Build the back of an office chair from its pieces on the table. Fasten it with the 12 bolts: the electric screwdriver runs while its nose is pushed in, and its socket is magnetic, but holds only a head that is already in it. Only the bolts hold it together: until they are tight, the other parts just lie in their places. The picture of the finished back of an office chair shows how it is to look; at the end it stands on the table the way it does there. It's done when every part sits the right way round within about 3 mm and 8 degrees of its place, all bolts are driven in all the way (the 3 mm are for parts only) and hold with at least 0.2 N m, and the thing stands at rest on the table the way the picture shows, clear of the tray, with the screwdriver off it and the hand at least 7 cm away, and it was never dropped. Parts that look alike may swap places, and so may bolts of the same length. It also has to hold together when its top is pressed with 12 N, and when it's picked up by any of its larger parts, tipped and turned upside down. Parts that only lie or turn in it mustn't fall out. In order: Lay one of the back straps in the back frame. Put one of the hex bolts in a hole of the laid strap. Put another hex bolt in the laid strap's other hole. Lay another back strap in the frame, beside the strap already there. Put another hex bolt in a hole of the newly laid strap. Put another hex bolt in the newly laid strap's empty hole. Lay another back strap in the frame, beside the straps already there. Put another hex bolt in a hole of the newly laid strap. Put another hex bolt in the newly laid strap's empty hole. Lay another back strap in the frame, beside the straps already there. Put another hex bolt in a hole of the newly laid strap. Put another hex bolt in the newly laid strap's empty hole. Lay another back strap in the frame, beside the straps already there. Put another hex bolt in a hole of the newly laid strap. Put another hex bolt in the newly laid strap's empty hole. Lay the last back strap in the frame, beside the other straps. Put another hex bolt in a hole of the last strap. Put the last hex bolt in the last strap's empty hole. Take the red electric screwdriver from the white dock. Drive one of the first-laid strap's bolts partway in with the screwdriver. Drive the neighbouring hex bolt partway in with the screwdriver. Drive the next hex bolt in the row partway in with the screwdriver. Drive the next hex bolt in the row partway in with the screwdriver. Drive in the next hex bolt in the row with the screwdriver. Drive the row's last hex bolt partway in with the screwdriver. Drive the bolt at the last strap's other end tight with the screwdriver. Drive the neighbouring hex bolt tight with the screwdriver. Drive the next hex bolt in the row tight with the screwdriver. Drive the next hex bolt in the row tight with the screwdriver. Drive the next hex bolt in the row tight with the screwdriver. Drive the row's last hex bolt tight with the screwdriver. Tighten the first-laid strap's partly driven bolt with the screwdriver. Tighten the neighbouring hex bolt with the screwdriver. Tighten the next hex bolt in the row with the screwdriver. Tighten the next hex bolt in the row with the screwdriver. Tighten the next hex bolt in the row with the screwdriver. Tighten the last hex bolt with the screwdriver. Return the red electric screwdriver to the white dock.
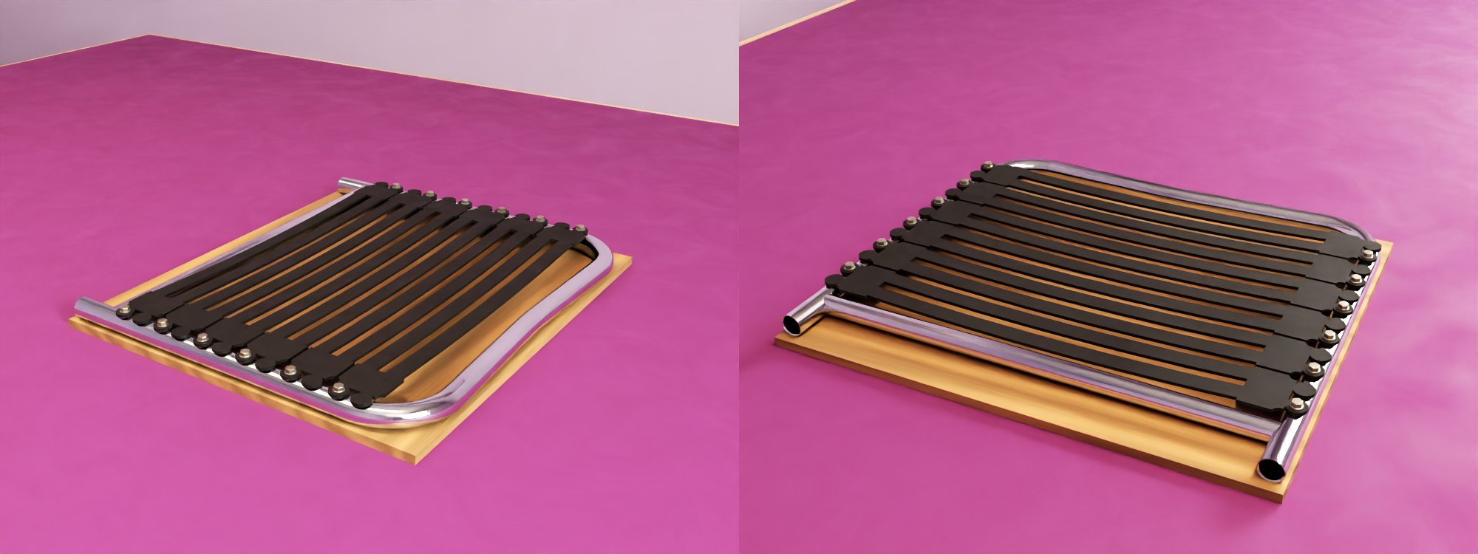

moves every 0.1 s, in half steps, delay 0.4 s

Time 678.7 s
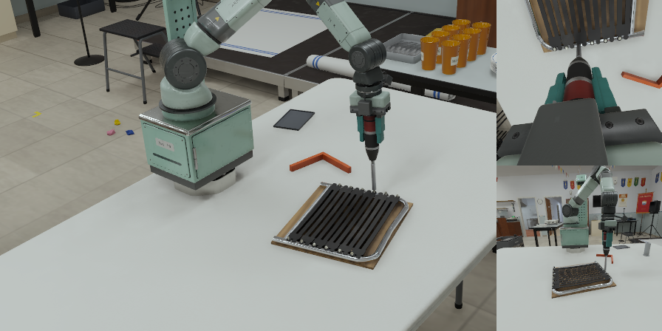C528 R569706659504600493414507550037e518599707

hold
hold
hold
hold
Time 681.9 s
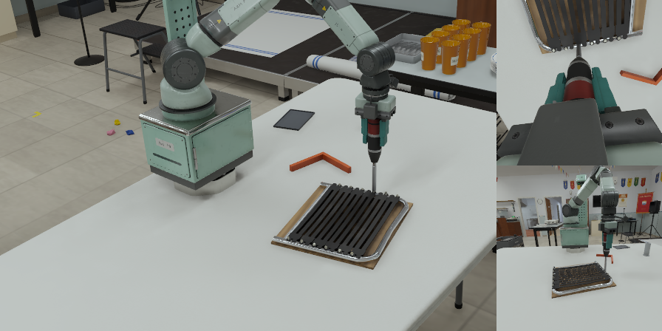C528 R570707656500600500414500550037e521602702

R500506500
R500512500
hold
hold
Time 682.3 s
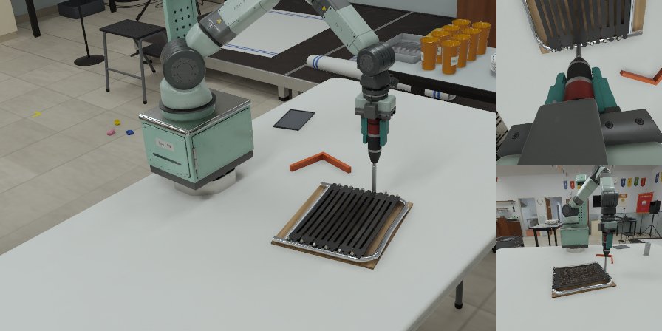C528 R570707656500600500414500550037e521602702

hold
hold
hold
hold
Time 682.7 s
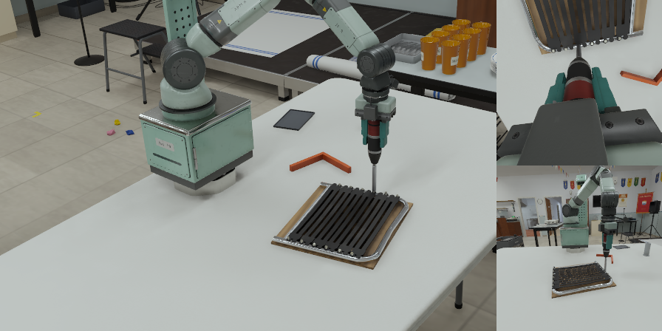C528 R570707656500600500414500550037e521602702

hold
hold
hold
hold
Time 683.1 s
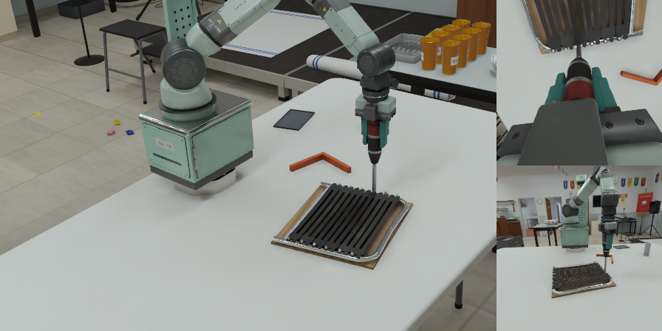C528 R570707656500600500414500550037e521602702

hold
hold
hold
hold
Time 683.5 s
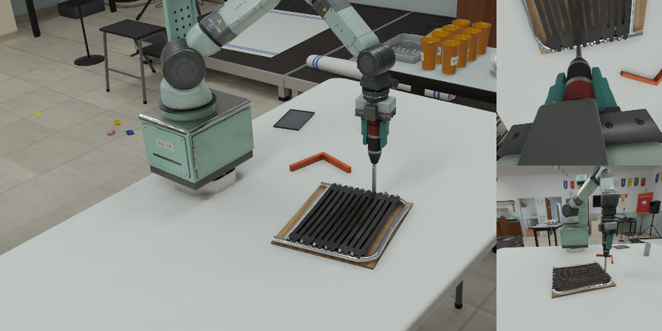C528 R570707656500600500414500550037e521602702

hold
hold
hold
hold
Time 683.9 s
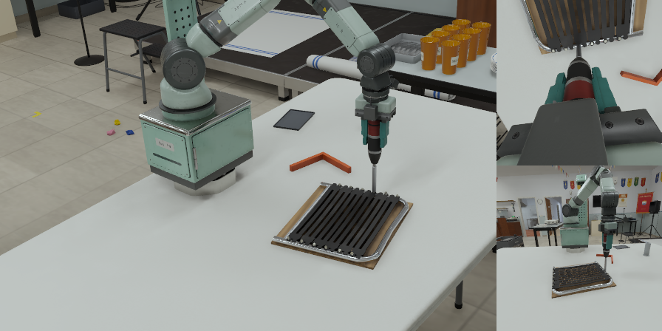C528 R570707656500600500414500550037e521602702

hold
hold
hold
hold
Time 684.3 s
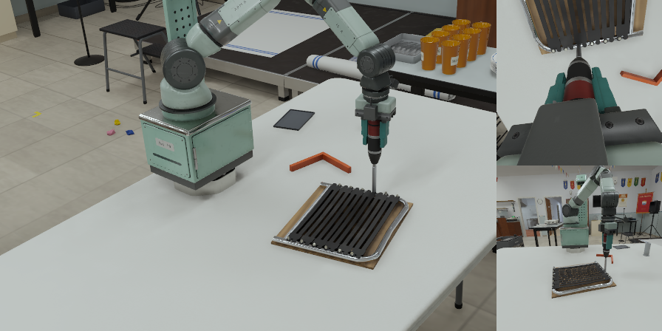C528 R570708656500600500414500550037e521602702

hold
hold
hold
R500498500500494500500
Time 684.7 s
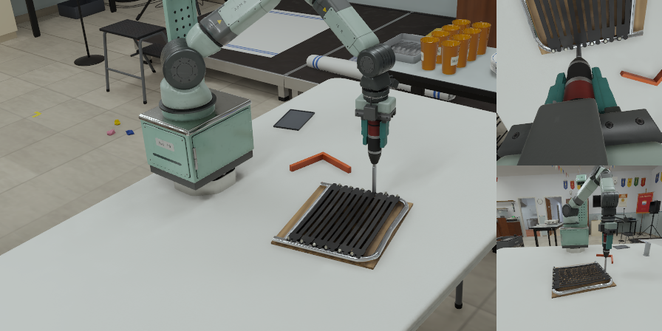C528 R570708656500600500414500550037e521602702

R500490500500488500500
R498488500500488500500
hold
hold
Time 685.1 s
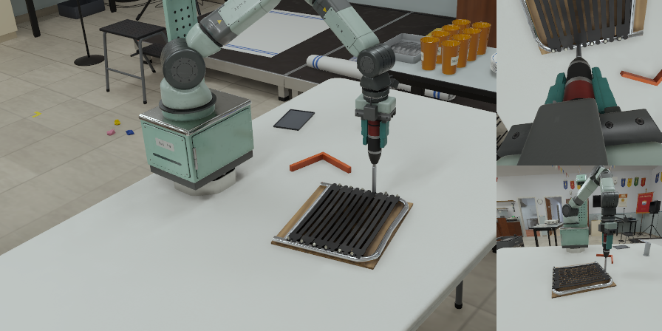C528 R570708656500600500414500550037e521602702

hold
hold
hold
hold
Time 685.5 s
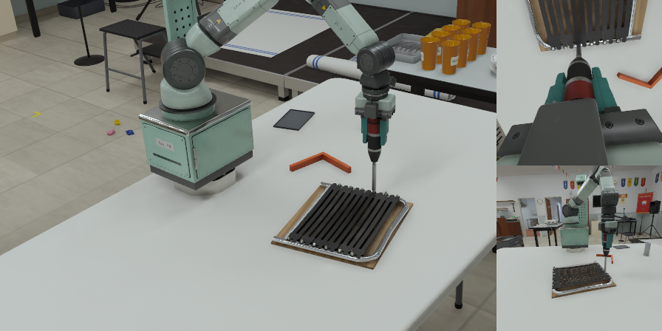C528 R570706656500600500410500544037e520601701

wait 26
R500496500
R502492500
R504488501498500500500
R506482501496502497500
R509476505492502497500
R513470508488504496500
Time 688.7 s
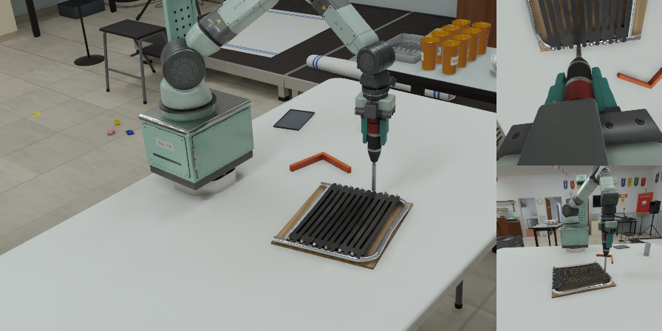C528 R570706656500600500410500544037e520601701

R514468512487506494500
R514470512485508494500
R514474512487506494500
R511482510490504497500
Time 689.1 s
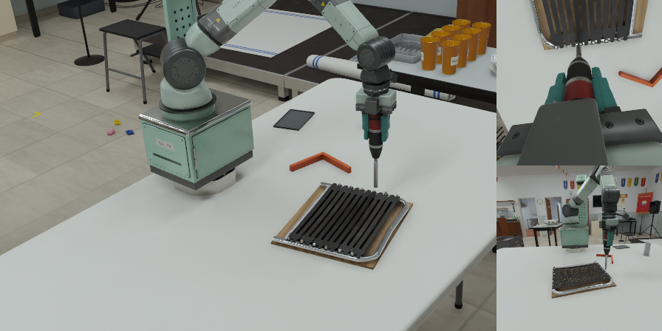C528 R572702657501600496411503545037e518599705

R505488505
hold
R502498500498500500500
hold
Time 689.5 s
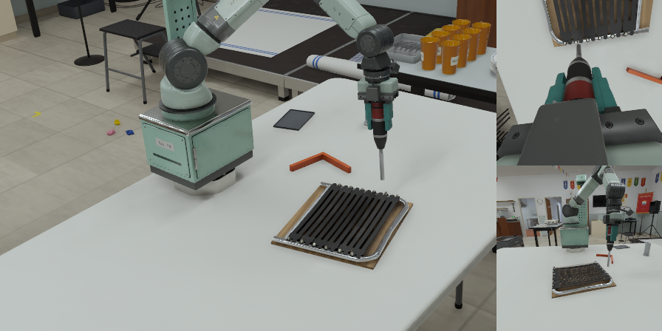C528 R575696660505599486413511549037e516598712

hold
hold
hold
hold
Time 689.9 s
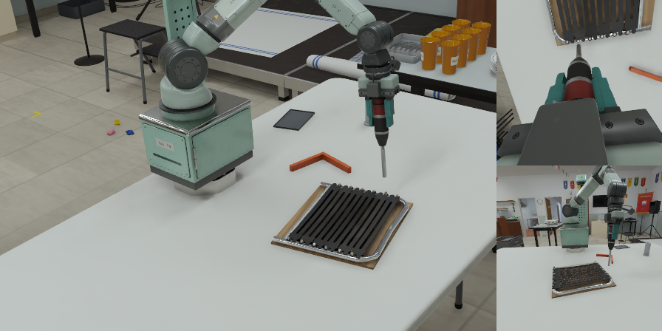C528 R575696660505599484414512549037e516598713

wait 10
R500504498
R501524496
R501552490
R501558490
R501534494
R500508498
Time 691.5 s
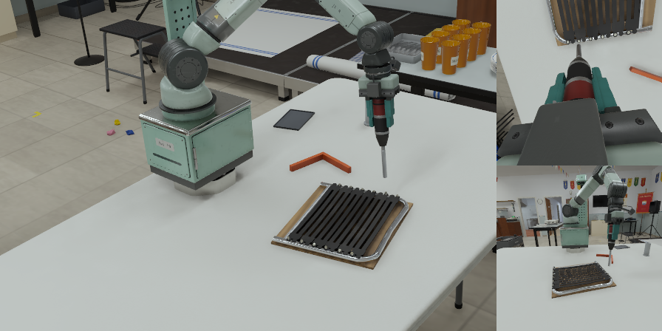C528 R575696660505599484414513549037e516598713

hold
hold
hold
hold
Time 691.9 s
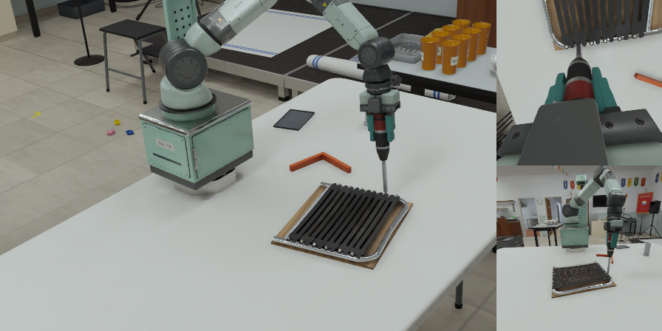C528 R576706658505599484414513549037e520603711

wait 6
R500498498502500500500
hold
hold
hold
hold
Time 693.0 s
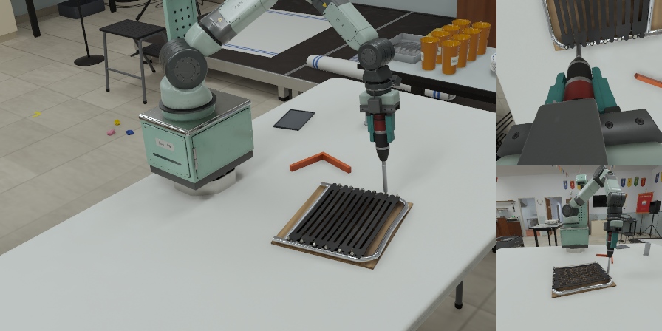C528 R576706658505599484414512549037e520603711

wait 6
R500502500
R500508500
R500510500
hold
hold
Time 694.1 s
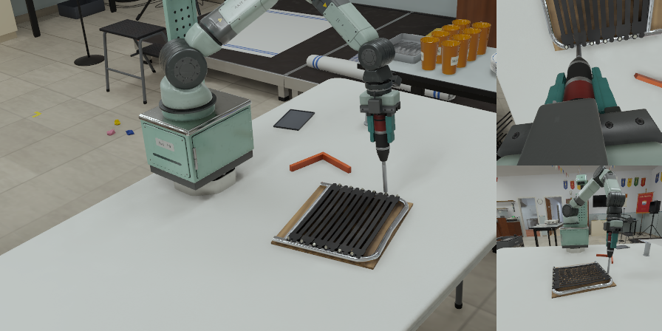C528 R576706658505599485414512549037e520603710

hold
hold
hold
R500504498502500500500
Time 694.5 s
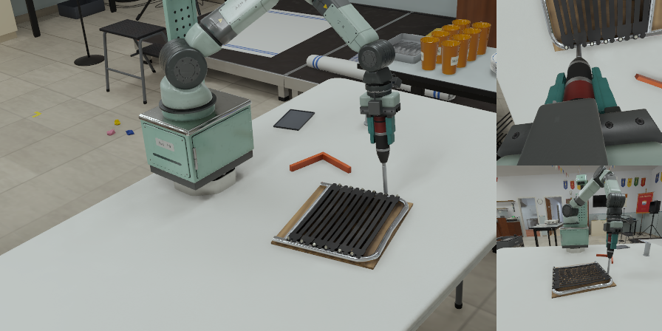C528 R576707658505599485414512549037e521604710

R503502490508500503500
R507500479515500506500
R508498471521500507500
R506496473520500505500
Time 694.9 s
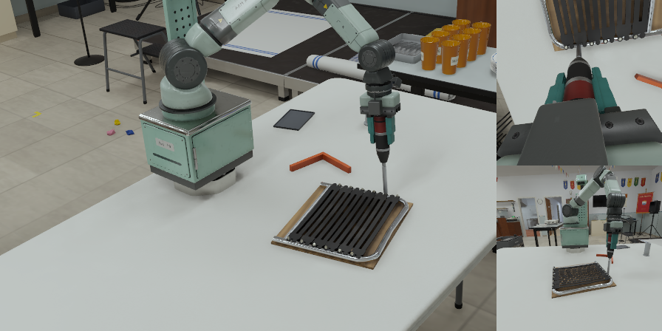C528 R576707658505599485414512549037e521604710

R504498484512500504500
hold
hold
hold
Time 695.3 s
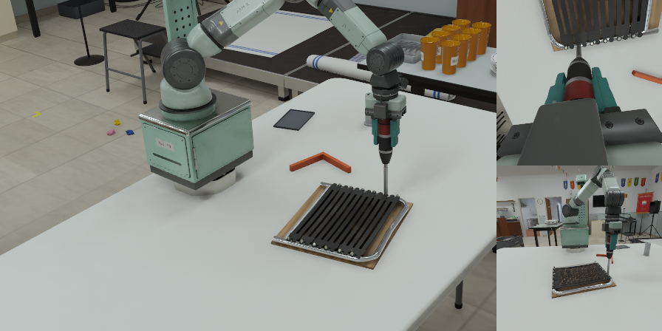C528 R577707653501600497413502550037e523605702

hold
hold
hold
hold
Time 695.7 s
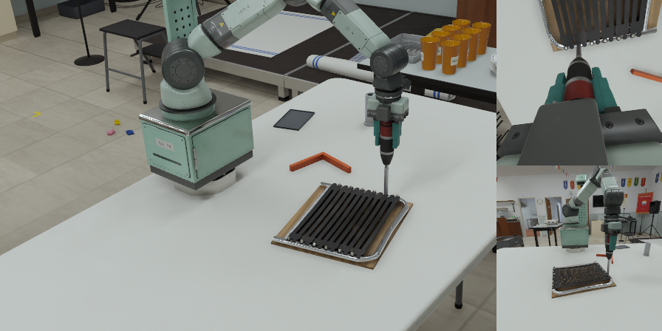C528 R578707652500600500413500550037e524607698

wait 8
R500500500
R500506500
R500510500
R500512500
hold
hold
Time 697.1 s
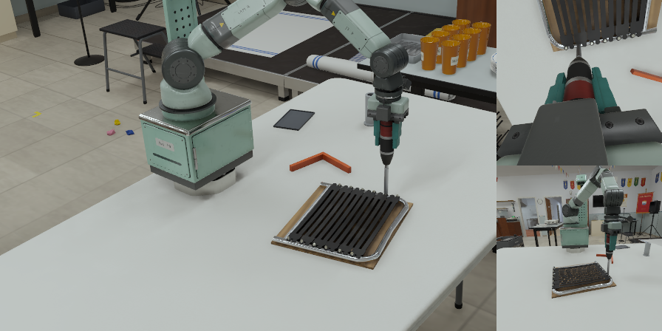C528 R578707652500600500413500550037e524607698

hold
hold
hold
hold
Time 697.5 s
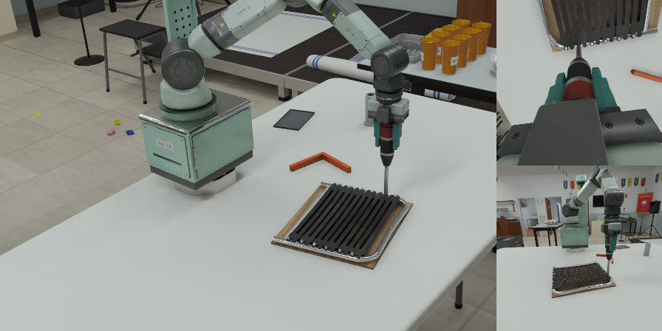C528 R578707652499600500413500550037e524607697

hold
hold
hold
hold
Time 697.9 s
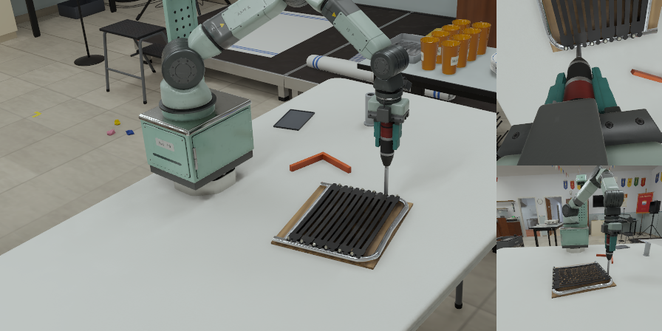C528 R578707652499600500413500550037e524607697

hold
hold
hold
hold
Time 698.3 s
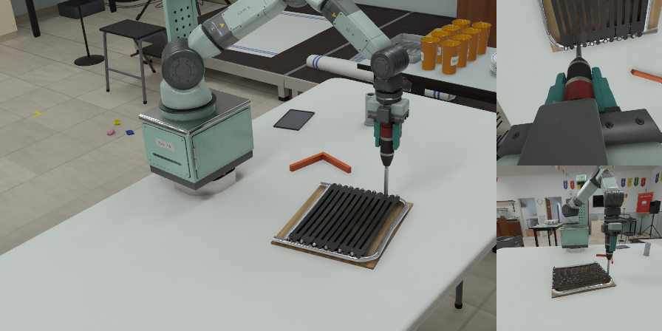C528 R578708652499600500413500550037e524607697

hold
hold
hold
hold
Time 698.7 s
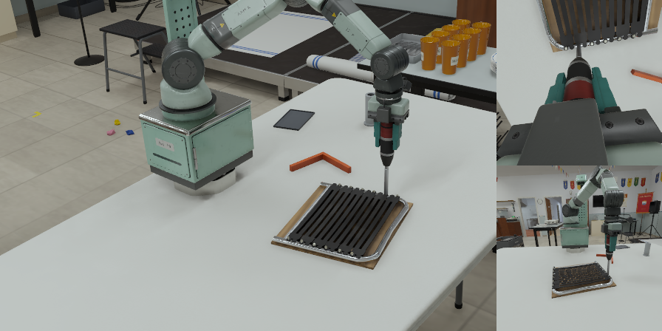C528 R578708652499600500413500550037e524607697

hold
hold
hold
hold
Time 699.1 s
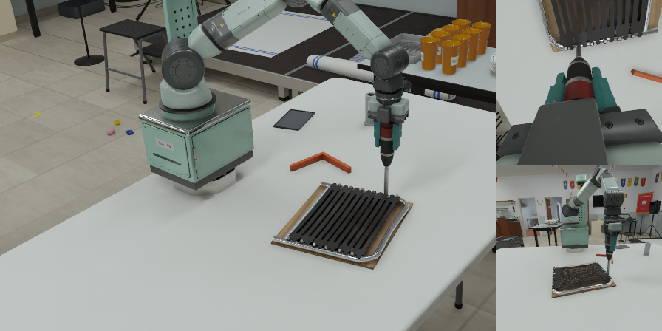C528 R578708652499600500413500550037e524607697

hold
hold
R498498500500496500500
R500490500500490500500
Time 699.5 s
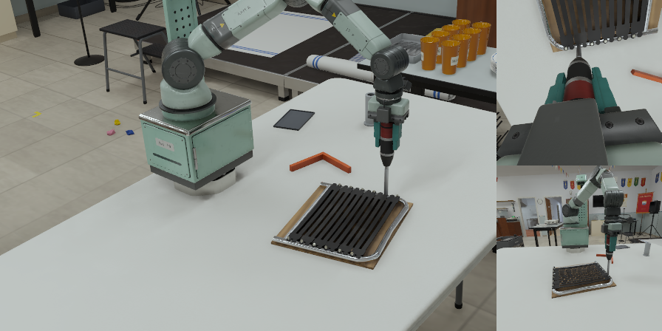C528 R578708652499600500413500550037e524607697

R500488500500488500500
R500488500
hold
hold
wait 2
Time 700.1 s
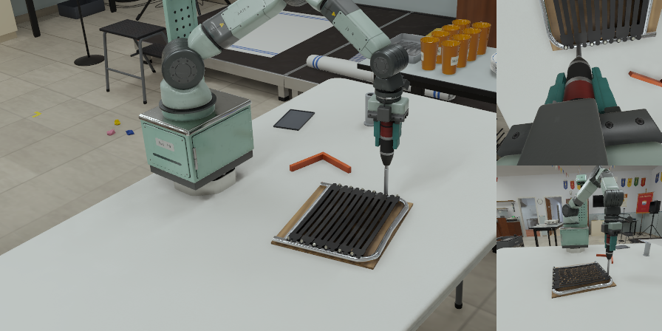C528 R578707652499600500411500545037e524606697

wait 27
R500496500
R500490498500500498500
R499482496501502496500
R497472492499504490500
R496466487500506486500
R496464485500506484500
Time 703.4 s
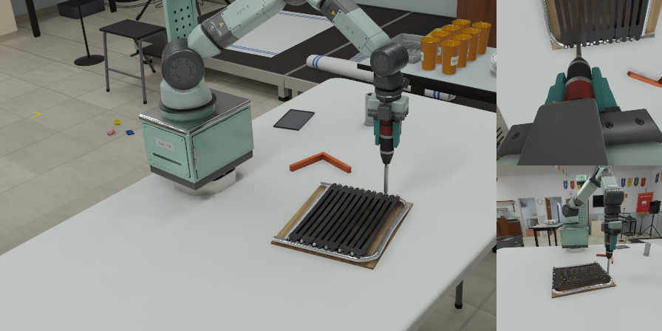C528 R578705652500600500410500544037e523606697

R496466485500506484500
R496472487500506486500
R497482492501504490500
R500492498501502496500
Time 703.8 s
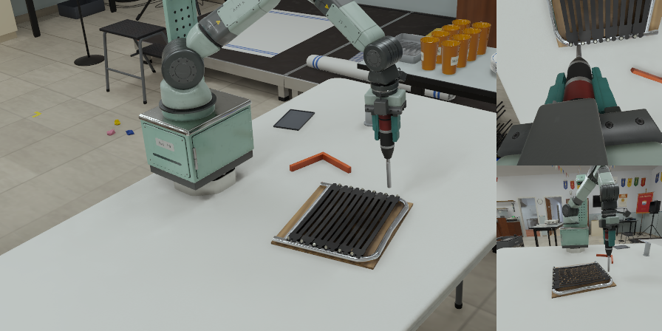C528 R577700650509600500412508547037e519599696

R500496500
hold
hold
hold
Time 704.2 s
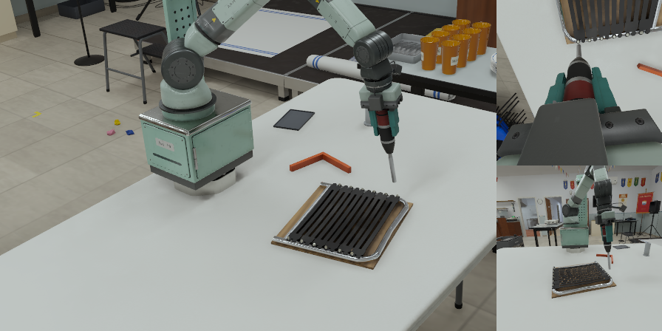C528 R576696648516599500415514550037e515595694

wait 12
R502504500
R506526499
R510554499
R510556499
R506532501
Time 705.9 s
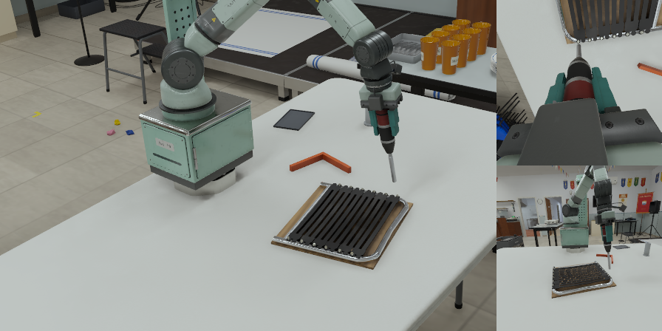C528 R576696648516599500415514550037e515595694

hold
hold
hold
hold
